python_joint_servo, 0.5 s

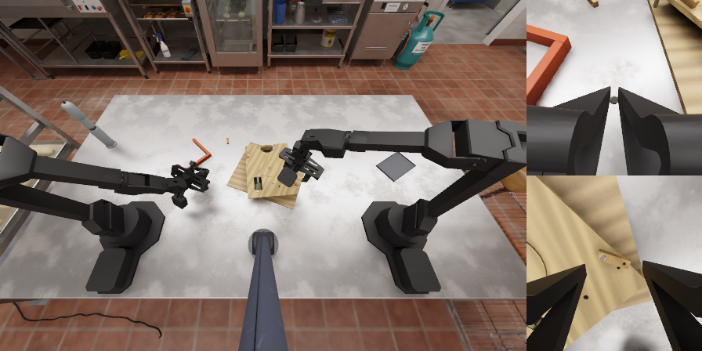R joints 64 11 104 0 65 100, 232 -124 841, 0 0 -100, -60 -80 0, 46. L joints 65 -8 153 -103 27 131, 271 227 811, 65 -35 -67, -47 -88 0, 6. Head 0 60. Camera -93 0 1412, 50 0 -87, 0 -100 0
right.servo_j([1.110, 0.188, 1.819, 0.001, 1.133, 1.750])
right.gripper.move(0.046)
left.servo_j([1.143, -0.143, 2.674, -1.790, 0.476, 2.286])
left.gripper.move(0.006)
head.move(0.001, 1.046)

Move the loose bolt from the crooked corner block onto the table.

right.servo_j([1.109, 0.192, 1.814, 0.001, 1.136, 1.898])
left.servo_j([1.147, -0.056, 2.708, -2.036, 0.509, 2.553])
left.gripper.move(0.000)
